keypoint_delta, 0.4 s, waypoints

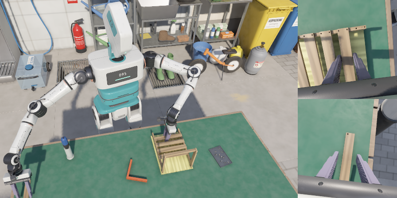R -657 1364 537, 10 91 -39, -97 0 -25, 54. L 176 1343 955, -10 99 -2, -22 0 98, 35. Base. Camera 1395, 3 71 71, 100 -4 0

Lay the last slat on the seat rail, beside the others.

R500515500461499486538498506 L500482500495500522505500479
